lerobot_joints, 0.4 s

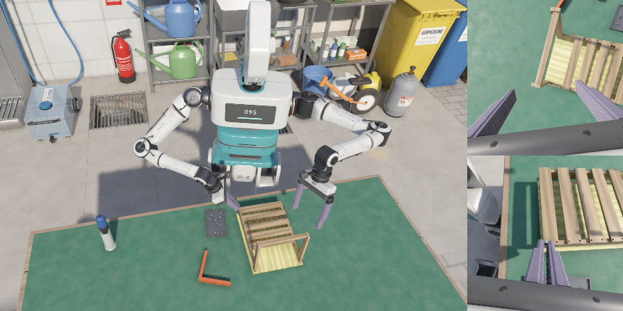R joints 33 44 -65 120 -114 63 -33, 309 -29 66, -5 57 -82, 100 8 0, 6. L joints 92 59 -83 113 -95 83 2, 489 234 280, 29 -12 -95, -77 -62 -16, 116. Torso joints 407. Base. Camera 1306 -53 1395, -71 0 -71, -5 100 4
{"right_j1.pos": 33.0, "right_j2.pos": 44.1, "right_j3.pos": -65.0, "right_j4.pos": 120.2, "right_j5.pos": -114.2, "right_j6.pos": 62.6, "right_j7.pos": -32.6, "right_grip.pos": 5, "left_j1.pos": 92.4, "left_j2.pos": 58.9, "left_j3.pos": -82.6, "left_j4.pos": 113.5, "left_j5.pos": -95.2, "left_j6.pos": 82.7, "left_j7.pos": 2.2, "left_grip.pos": 90, "t1.pos": 407.4, "forward.pos": 0.0, "left.pos": 0.0, "turn_left.pos": 0.0}

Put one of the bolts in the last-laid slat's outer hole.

{"right_j1.pos": 33.0, "right_j2.pos": 43.8, "right_j3.pos": -65.2, "right_j4.pos": 119.7, "right_j5.pos": -114.3, "right_j6.pos": 62.4, "right_j7.pos": -32.9, "right_grip.pos": 0, "left_j1.pos": 92.4, "left_j2.pos": 58.9, "left_j3.pos": -82.7, "left_j4.pos": 113.4, "left_j5.pos": -95.2, "left_j6.pos": 82.7, "left_j7.pos": 2.2, "left_grip.pos": 90, "t1.pos": 407.5, "forward.pos": -0.1, "left.pos": 0.0, "turn_left.pos": 0.0}
